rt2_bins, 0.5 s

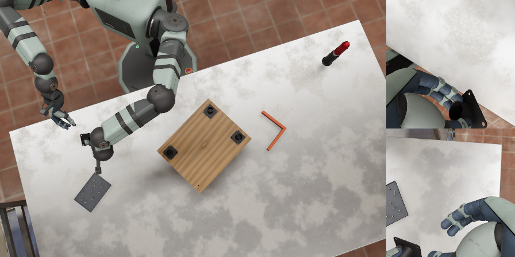R 544 13 259, 25 74 -62, 38 -66 -64, 30, tips 12 18 104, 20 61 105, 6 61 105, -8 34 55. L 561 91 215, 27 -82 -50, 65 -23 73, 18, tips 13 -23 104, 20 -54 105, 5 -54 105, -8 -36 48. Base. Camera 508 515 1418, -14 -7 -99, -45 89 0

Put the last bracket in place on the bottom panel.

0 128 128 128 128 128 128 160 128 128 128 128 128 128 128 128 128 128 128 128 123 180 124 155 131 99 246 128 128 128 128 128 128 128 128 128 128 128 128 128 128 128
